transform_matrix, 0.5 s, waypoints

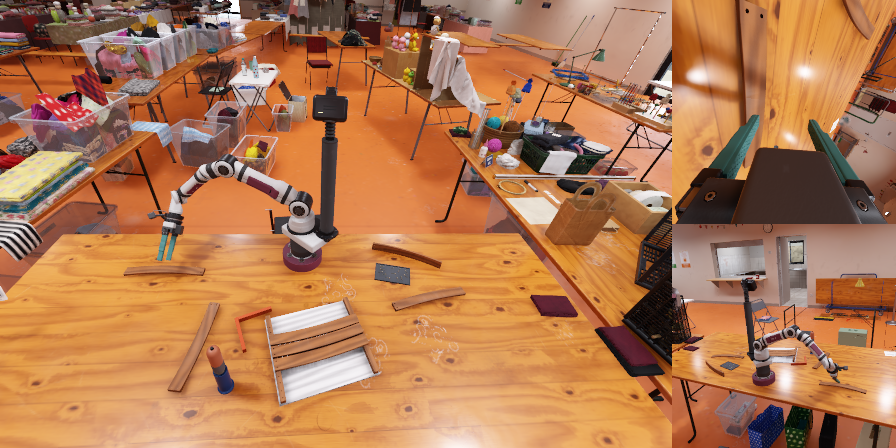R 434 -320 91, 62 36 -70, 47 54 69, 72. Camera 667 728 979, -61 -50 -62, -66 75 5
matrix: -0.632 0.471 0.615 0.434 0.757 0.544 0.360 -0.320 -0.165 0.694 -0.701 0.091; gripper: 0.072

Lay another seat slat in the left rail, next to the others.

matrix: -0.552 0.497 0.670 0.437 0.817 0.482 0.315 -0.347 -0.167 0.722 -0.672 0.091
